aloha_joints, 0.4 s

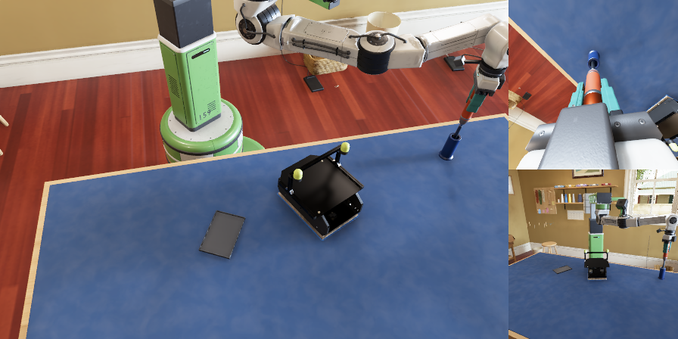R joints -12 91 -81 53 86 -97 32, 917 364 994, -2 2 -100, 53 -85 -2, 30. Torso joints 366. Base. Camera 1194 -802 1819, -49 44 -75, 67 74 0
[-0.202, 1.585, -1.407, 0.922, 1.505, -1.701, 0.567, 0.32, 0.366, 0.000, 0.000, 0.000]

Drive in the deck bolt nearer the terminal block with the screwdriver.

[-0.087, 1.674, -1.340, 1.059, 1.574, -1.809, 0.672, 0.00, 0.367, 0.000, 0.000, 0.000]
